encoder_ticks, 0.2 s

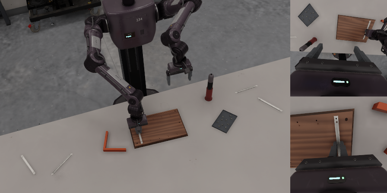R joints 90 14 -125 62 -58 15 -34, 580 -137 788, 0 0 -100, -5 -100 0, 9. L joints 128 13 -123 71 -82 42 138, 568 119 1115, 0 0 -100, -3 -100 0, 103. Torso joints 724. Base. Camera 1668 -314 2324, -65 14 -75, 29 95 -7
3069,2208,627,2755,1387,2219,1658,9,3507,2196,644,2857,1117,2527,3620,103,724,0,0,2048

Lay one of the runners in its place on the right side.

3069,2209,627,2757,1387,2218,1658,26,3524,2238,587,2906,1176,2530,3571,63,724,0,0,2048
